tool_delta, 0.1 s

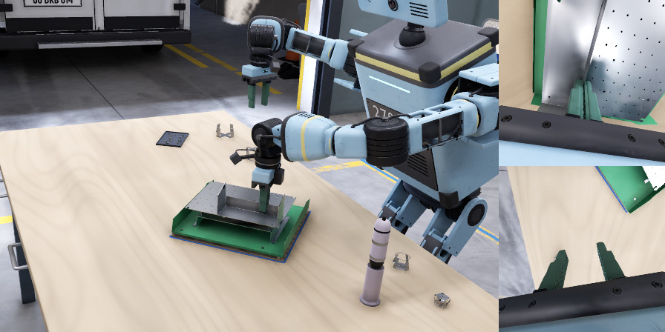R 59 515 1734, 1 100 -1, -73 0 -68, 45. L 82 692 1364, 0 100 0, 31 0 95, 0. Base. Camera 1546, 2 39 92, 100 -6 0

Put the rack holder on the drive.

R500500500 L500500501500500500514 B500500500
